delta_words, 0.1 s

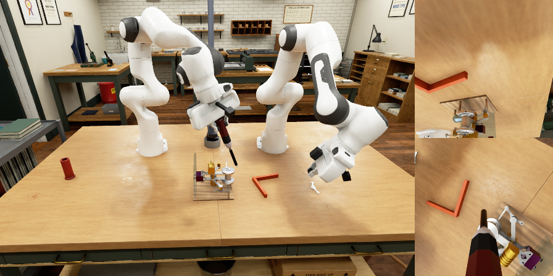R 47 340 812, 35 94 -1, -79 29 -54, 28. L 373 490 725, -56 81 14, -28 -3 -96, 10. Camera 674, -1 43 90, 100 1 0

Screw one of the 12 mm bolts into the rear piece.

R left 29 up 3 away 22 tipaway 2 cw 5 tipleft 7 close 28 L right 52 down 7 near 8 tipnear 4 cw 5 tipright 2
